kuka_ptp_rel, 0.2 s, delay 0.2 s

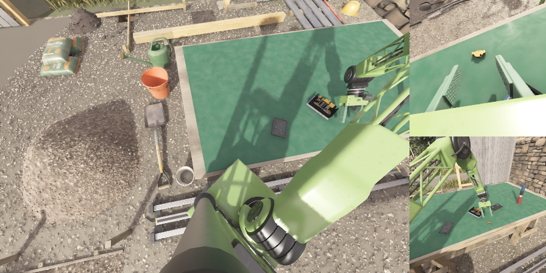R joints -6 55 94 -34 79 -20, 793 -64 42, -54 -61 -58, -75 67 -1, 67. Torso joints 578. Base. Camera -21 235 713, 25 26 -93, 72 -69 0

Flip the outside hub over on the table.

PTP_REL {A1 0.37, A2 0.26, A3 0.17, A4 0.04, A5 0.56, A6 0.50}
